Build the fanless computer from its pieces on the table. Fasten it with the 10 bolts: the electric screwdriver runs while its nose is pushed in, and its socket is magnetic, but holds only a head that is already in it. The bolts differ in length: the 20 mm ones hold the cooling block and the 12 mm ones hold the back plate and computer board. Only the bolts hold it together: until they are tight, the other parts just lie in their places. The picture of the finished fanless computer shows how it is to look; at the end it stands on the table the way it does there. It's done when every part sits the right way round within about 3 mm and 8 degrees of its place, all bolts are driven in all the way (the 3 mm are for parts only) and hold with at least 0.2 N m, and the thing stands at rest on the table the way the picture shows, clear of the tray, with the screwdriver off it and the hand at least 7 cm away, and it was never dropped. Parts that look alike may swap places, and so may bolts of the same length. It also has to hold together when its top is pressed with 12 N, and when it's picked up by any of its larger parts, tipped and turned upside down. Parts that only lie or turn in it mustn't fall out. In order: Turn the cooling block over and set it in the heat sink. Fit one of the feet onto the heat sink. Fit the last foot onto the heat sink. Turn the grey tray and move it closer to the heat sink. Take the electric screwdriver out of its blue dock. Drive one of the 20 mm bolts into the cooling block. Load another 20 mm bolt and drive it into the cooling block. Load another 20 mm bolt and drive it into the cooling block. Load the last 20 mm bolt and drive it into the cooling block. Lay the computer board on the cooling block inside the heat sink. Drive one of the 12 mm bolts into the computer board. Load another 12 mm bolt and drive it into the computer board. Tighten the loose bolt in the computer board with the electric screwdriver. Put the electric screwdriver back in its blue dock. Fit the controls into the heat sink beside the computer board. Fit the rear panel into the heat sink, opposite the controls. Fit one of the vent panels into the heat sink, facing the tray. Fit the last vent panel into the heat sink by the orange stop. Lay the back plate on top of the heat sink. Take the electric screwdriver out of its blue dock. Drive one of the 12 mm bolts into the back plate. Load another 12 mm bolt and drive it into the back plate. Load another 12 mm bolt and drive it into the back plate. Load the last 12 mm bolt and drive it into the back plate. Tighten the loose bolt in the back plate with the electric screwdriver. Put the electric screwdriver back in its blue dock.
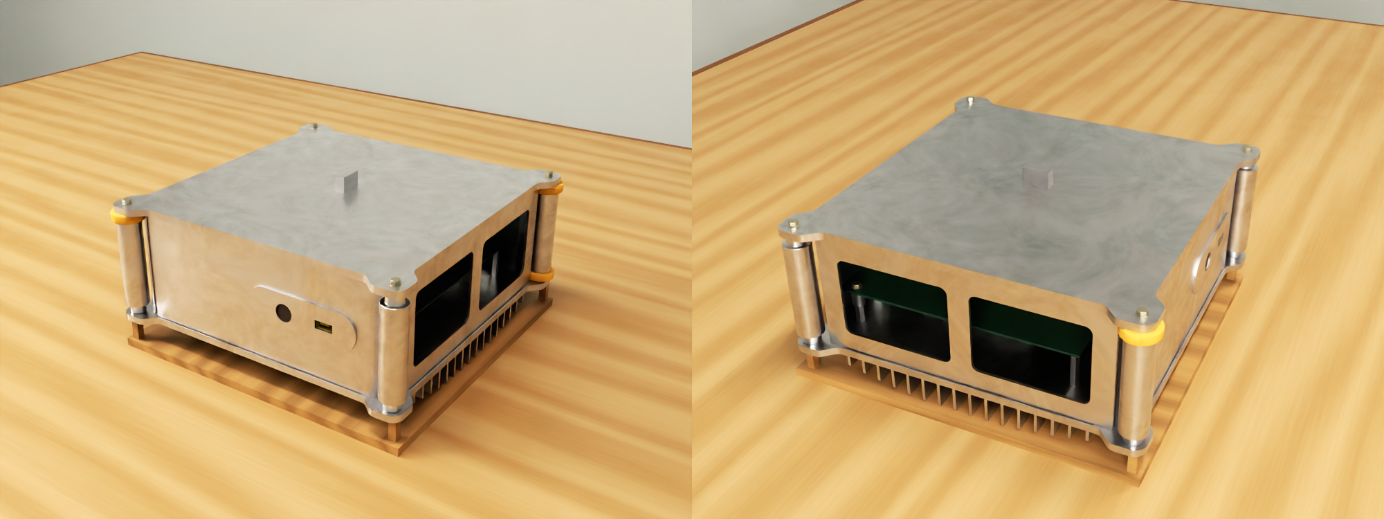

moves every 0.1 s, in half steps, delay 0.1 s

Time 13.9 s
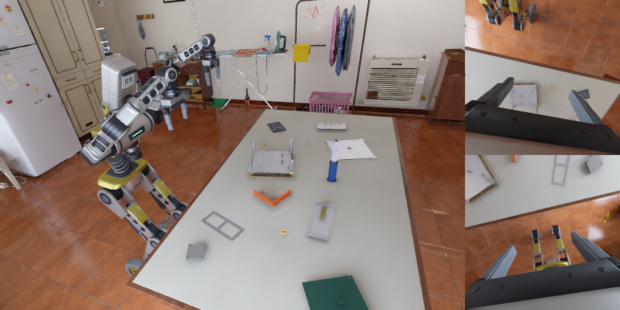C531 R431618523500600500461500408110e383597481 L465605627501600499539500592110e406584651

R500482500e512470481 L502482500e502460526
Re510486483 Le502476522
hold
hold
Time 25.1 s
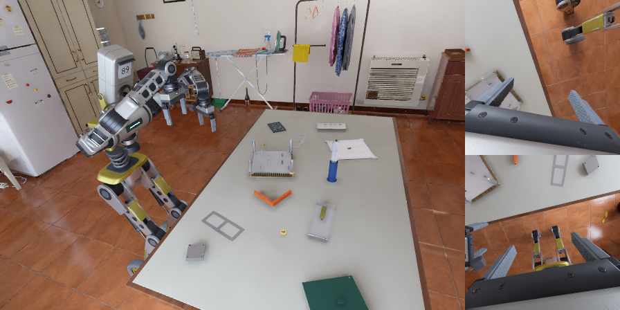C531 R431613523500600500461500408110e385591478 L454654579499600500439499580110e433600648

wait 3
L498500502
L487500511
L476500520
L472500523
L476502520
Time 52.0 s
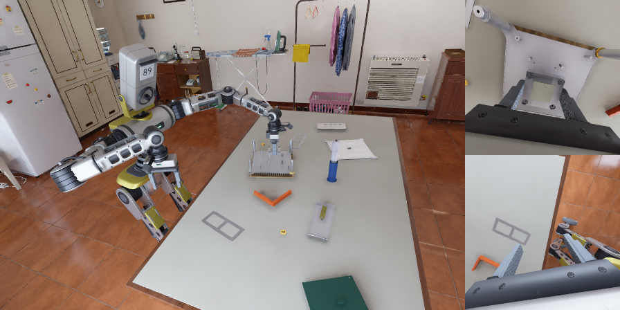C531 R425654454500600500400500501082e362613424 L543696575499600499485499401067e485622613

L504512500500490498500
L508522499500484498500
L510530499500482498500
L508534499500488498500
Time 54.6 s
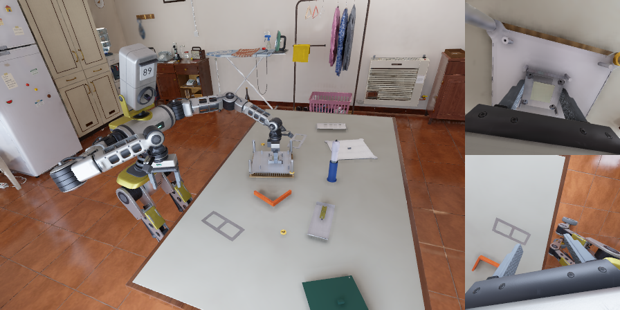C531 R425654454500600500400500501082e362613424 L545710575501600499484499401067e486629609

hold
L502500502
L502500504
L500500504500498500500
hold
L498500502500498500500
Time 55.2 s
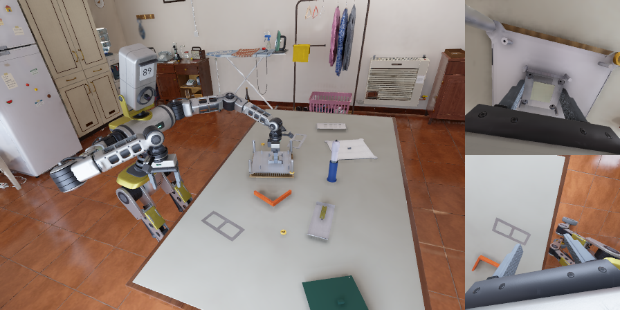C531 R425654454500600500400500501082e362613424 L545710575501600499484499401067e486630609

L496500502500496500500
L498500500500500500500
L500502500500504500500
hold
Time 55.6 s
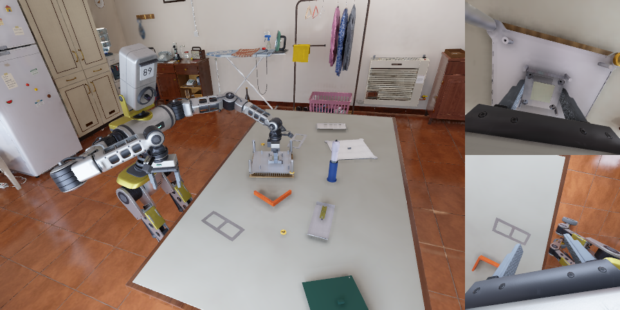C531 R426654454500600500400500501082e362613424 L545710575501600499485499401067e486629610

L500504500500498500500
hold
hold
L500504500500496500500
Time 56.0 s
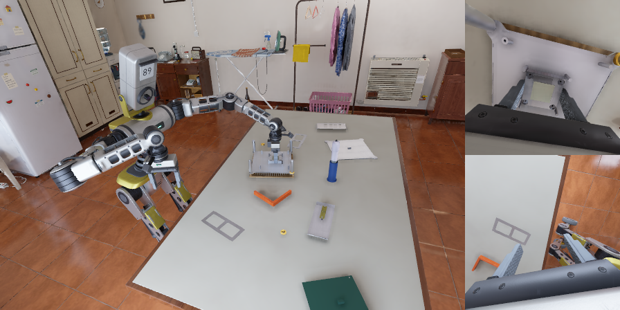C531 R425654454500600500400500501082e362613424 L545710575501600500484500401067e486630609

L500504500500490500500
L500504502500490500500
hold
hold
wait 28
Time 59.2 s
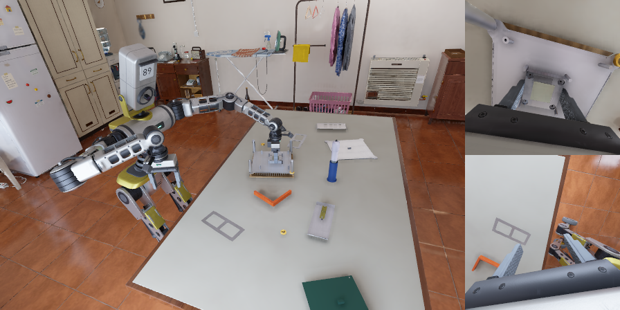C531 R425654454500600500400500501082e362613424 L545710575502600500486500401067e486630609

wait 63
L500502500500496500500
L500500500498502502517
hold
L502500500500502500500
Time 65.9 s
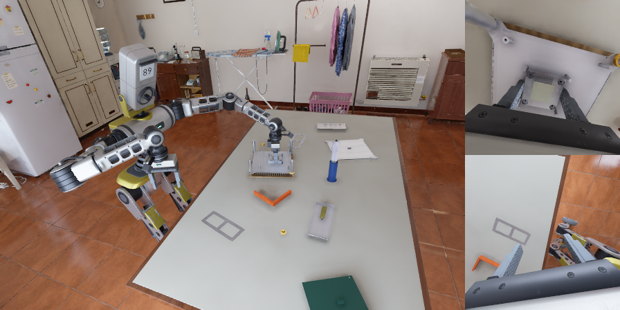C531 R425654454500600500400500501082e362613424 L545710575501600499485499401084e486630609

hold
L500498500
L500494500
L500488502
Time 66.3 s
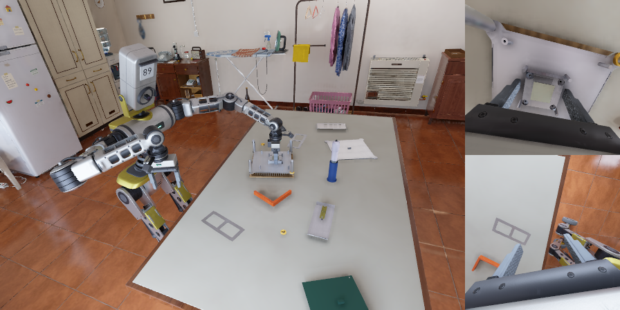C531 R425654454500600500400500501082e362613424 L545710575501600499484499401084e486630609

L498480502
L498468500
L500456500
L500448500
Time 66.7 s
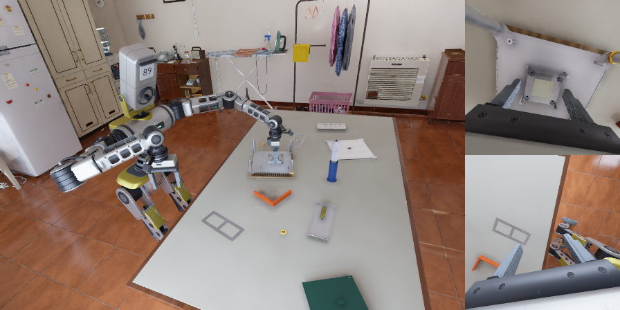C531 R425654454500600500400500501082e362613424 L545706576501600499484499401084e485627611

L500442500
L496438498
L483436494
L469434489e486460523
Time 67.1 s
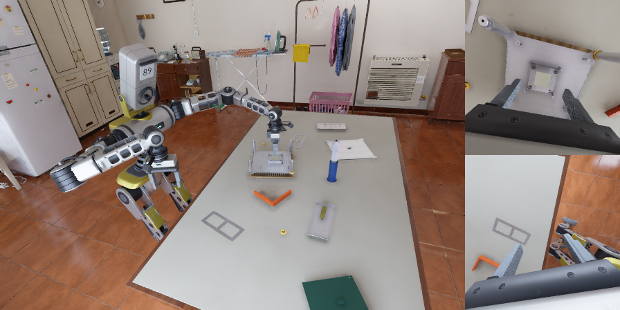C531 R425654454500600500400500501082e362613424 L545694576501600499484499401084e484622613

L459440486
L454452484
L461466488
L473478490
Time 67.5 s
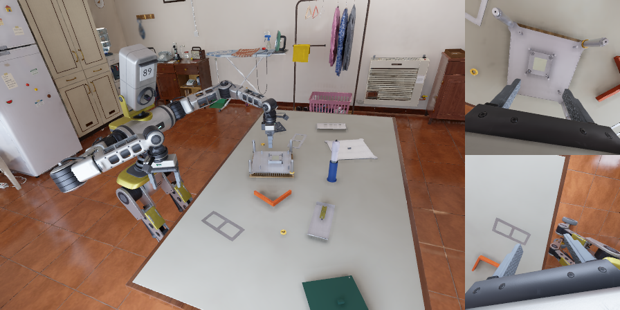C531 R425654454500600500400500501082e362613424 L536681573501600499484499401084e481615619

L485488493
hold
hold
hold
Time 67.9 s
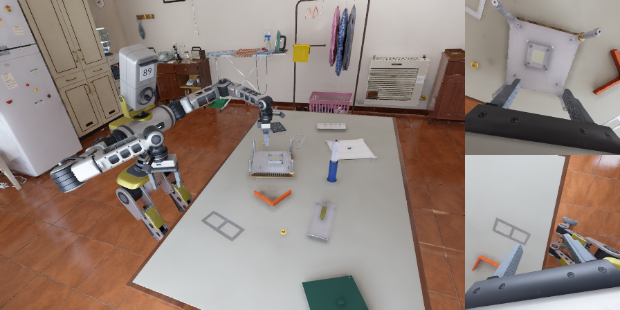C531 R425654454500600500400500501082e362613424 L533678571501600499484499401084e480613621

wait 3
B500500502
R504500502500498500500 L499500508500498500500 B501500508
R513500507500496500500 L496500522500496500500 B502500519
R523500514500494500500 L496500541500492500500 B504500531
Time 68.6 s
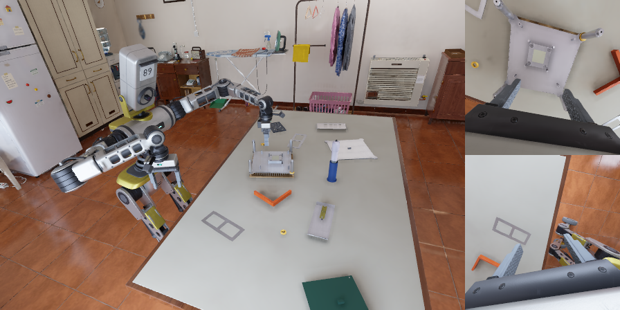C531 R427654455500600500400500499082e363613424 L532678573501600499486499401084e479613622

R530498519500490500500 L491500551500490500500 B506500542
R532500521500490500500 L487500553500490500500 B507500552
R530500521500492500500 L487502549500492500500 B508501560
R524500522500492500500 L486500543500492500500 B509501567
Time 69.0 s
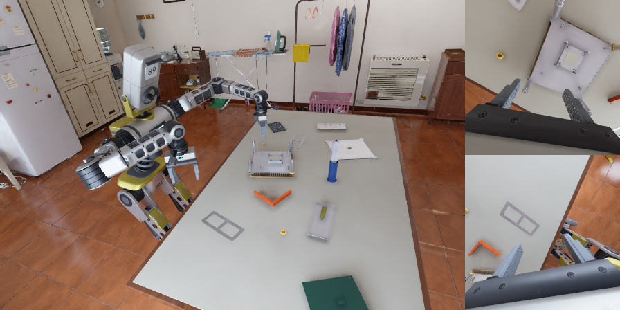C531 R445654465500600500402500481082e387612424 L528678600501600500504500400084e467615640

R520500520500492500500 L483500538500492500500 B510501572
R515500515500494498500 L485500530500494500500 B510500576
R511500511500496498500 L486500521500496500500 B510500579
R507500509500496500500 L489500513 B510501579
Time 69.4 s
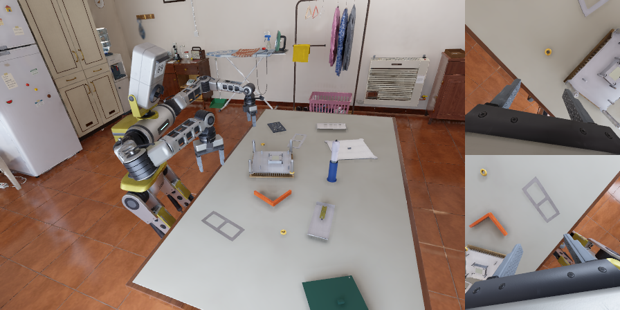C531 R469654485500600500410500456082e422611431 L513678637502600500530499405084e444617661

L495500507500498502500 B510501577
R498500500500500500500 L502500500 B510501574
R495500492500502500500 L507500493500502500500 B509501569
R495500488500504500500 L513500487500504500500 B508501562
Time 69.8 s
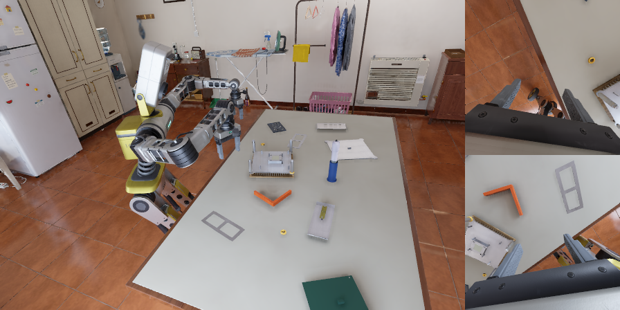C531 R486654508500600500424500435082e454611445 L491678667501600500553499415084e419617673

R494500482500506500500 L520500482500506500500 B507500554
R494500474500506500500 L530500477500506500500 B506500545
R491500471500508500500 L536498473500506500500 B505500535
R491500469500508500500 L538500472500508500500 B503500523
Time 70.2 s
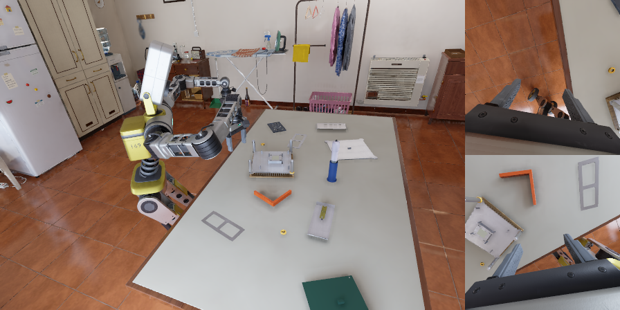C531 R493654522499600500432499426082e471611455 L478678680501600500563499422084e405616677

R491500467500510500500e477500468 L541500470502510500500 B501500512
R491500463502510500500 L545498468502510500500
R491498469502508500500 L540498472500510500500
R494500478500506500500 L526500479
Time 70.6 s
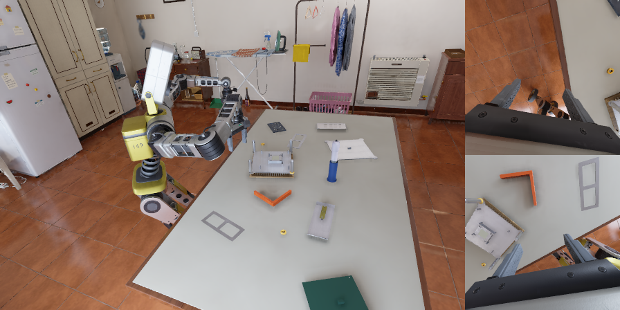C531 R494654520500600500431500427082e472612453 L481678678501600501562500421084e409614675

R497500490 L513502489e513492493
R498500496 L506500497500502498500
R500500498
L500500500500500500500
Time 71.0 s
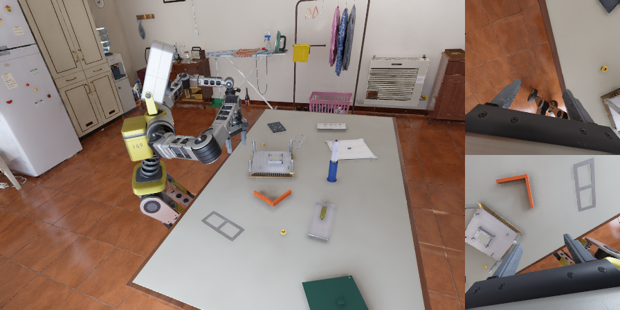C531 R493654517500600500429500429082e470613450 L485678675501600500559499419084e413613673

hold
hold
hold
L500500500
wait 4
R502502496500500500503
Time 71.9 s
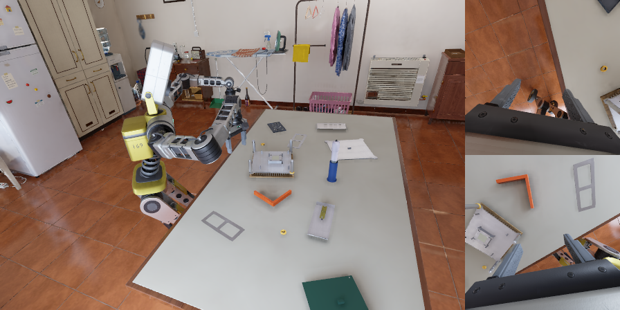C531 R493654517500600500429500429082e470613450 L485678675501600500559499419084e413613673

R510508479496502496500
R522518460491504495492
R532530439487504491500
R543540424483504490494
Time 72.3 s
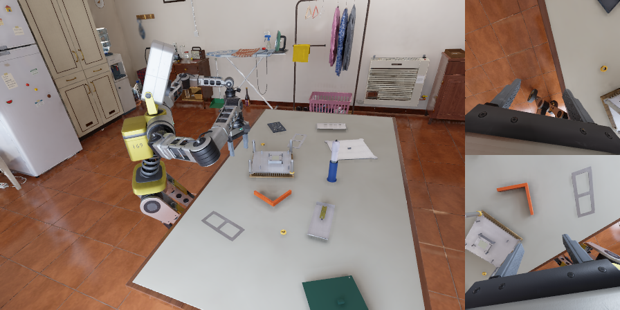C531 R496656511502600496428499430076e468614448 L485678675501600500559499419084e413613673

R547544419483506488500
R549544419483506488496
R549544417481506488500
R548544415481506486496
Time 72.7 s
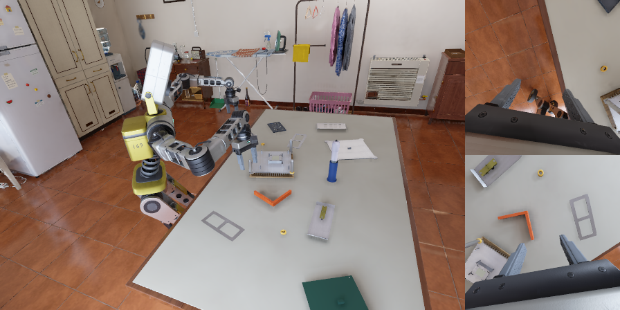C531 R506666494511598483425497434067e463620442 L485678675501600500559499419084e413613673

R550542413481506486500e476512480
R550542413483506486495
R550540415483506486500
R548542415483504486496
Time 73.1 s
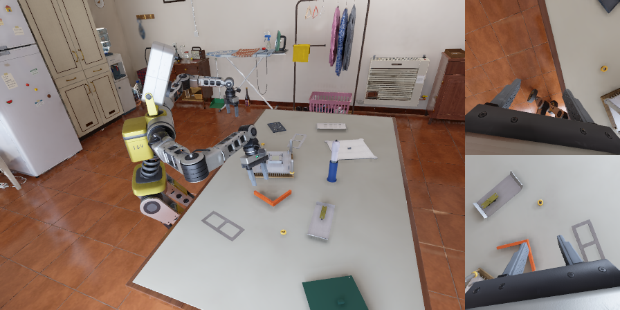C531 R516674477518594471422495437058e459623438 L485678675501600500559499419084e413614673

R550542415482504484500
R552540413482506484496
R550540413482506484500
R548542413482504484495e500508498
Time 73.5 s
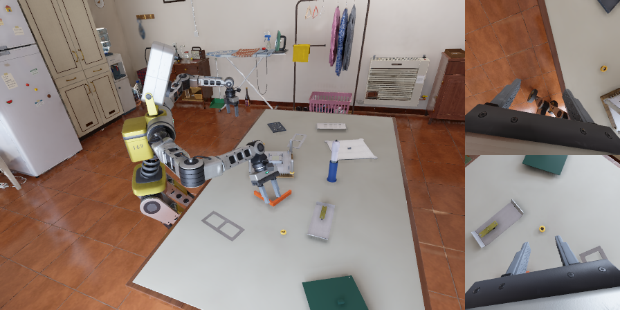C531 R528684456527586457419496442050e456627436 L486678675501600500559499419084e413614673

R548542413482504484500
R549542417485504485497
R547544421485504485500
R542546430487504485500
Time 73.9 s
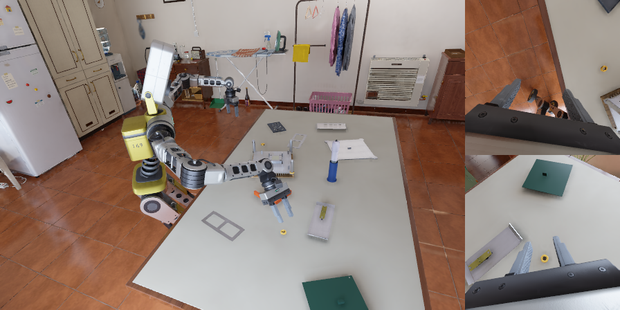C531 R538693438534577445417497445042e457629437 L485678675501600500559499419084e413613673

R529554447491502489500
R519560466493502493500
R511558487497500494500
R506546497500500496503
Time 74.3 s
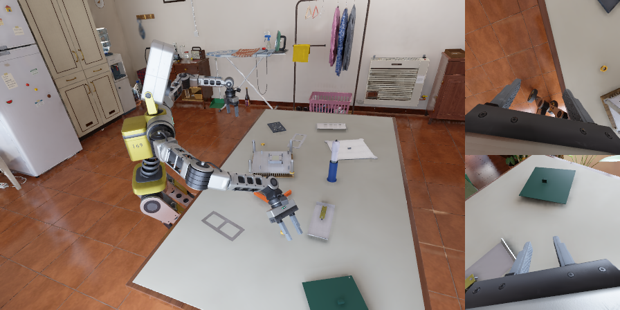C531 R544705427538570439416499447042e461633440 L485678675501600500559499419084e413613673

R502524500
R500508502500500500495
hold
hold
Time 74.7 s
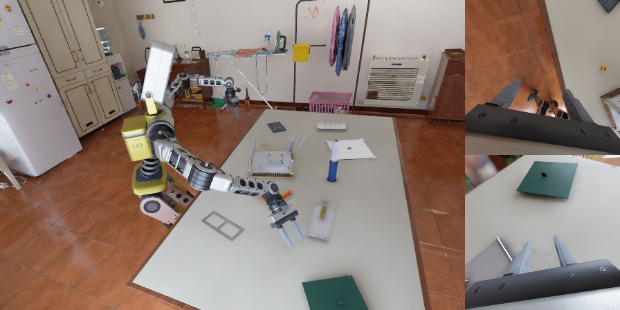C531 R544710427538570439416500446045e463635442 L485678675501600500559499419084e413613673

R500500500500500500505
hold
hold
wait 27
R497500506507500505500
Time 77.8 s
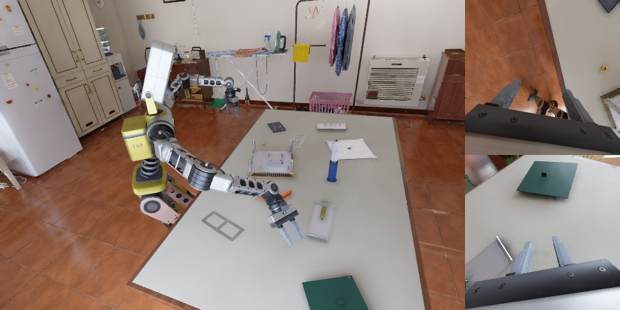C531 R544710427538570439416500446040e463635442 L485678675501600500559499419084e413613673

R494502519517500512500
R487504533534500521500
R480506546547500530500
R475504557555500535500
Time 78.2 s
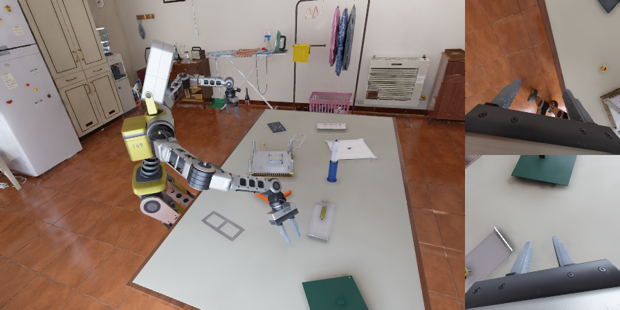C531 R542710432529583453416500446040e463634441 L486678675501600500559499419084e413613673

R472504563560500537500
R475506559555500533500
R481514550547500528500
R487524533530500519500
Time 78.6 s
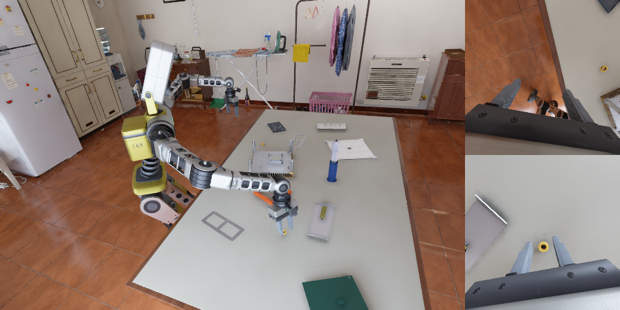C531 R536712444506599491416500446040e464634442 L485678675501600500559499419084e413613673

R493532515513500509500e516510517
R498528502
R500518498
R500510498
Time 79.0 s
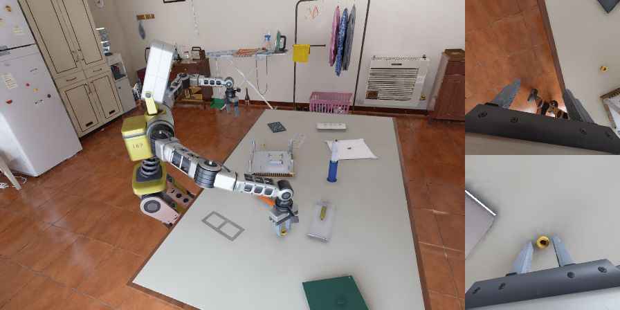C531 R535717447500600500416500446040e468637446 L486678675501600500559499419084e413613673

R500506500
R500504500
R500502500500500500470
hold
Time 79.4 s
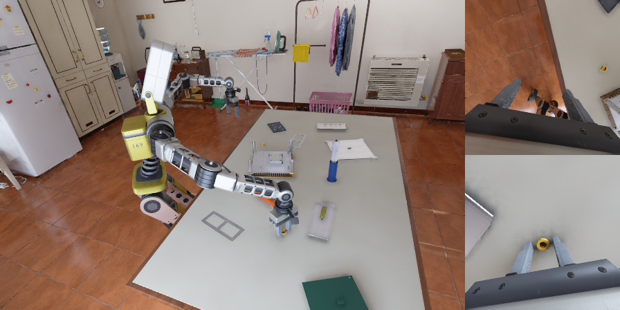C531 R535719447500600500416500446037e468637446 L485678675501600500559499419084e413613673

hold
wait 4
R500494500
R500482500
R500472500
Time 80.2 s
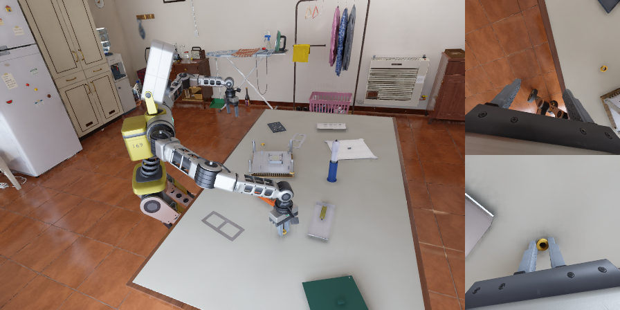C531 R535718447500600500416500446023e468637446 L486678675501600500559499419084e413613673

R500464500
R498468500
R498476500
R500488500
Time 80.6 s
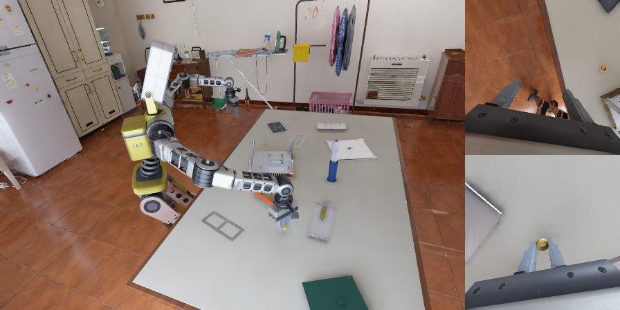C531 R535711447500600500416500446023e466635444 L485678675501600500559499419084e413613673

hold
hold
R500500500
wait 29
R500498500
R495482509
R488460521
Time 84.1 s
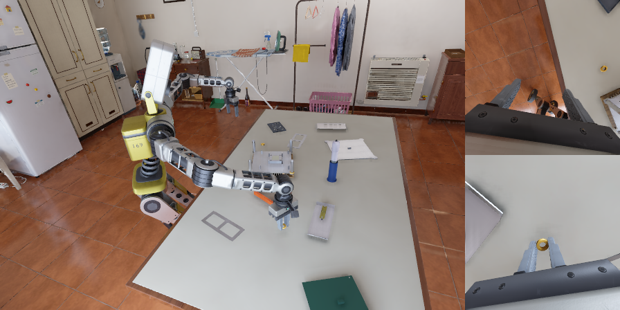C531 R535710447500600500416500446023e466634444 L486678675501600500559499419084e413613673

R472464545
R454482571
R446496585
R448500589
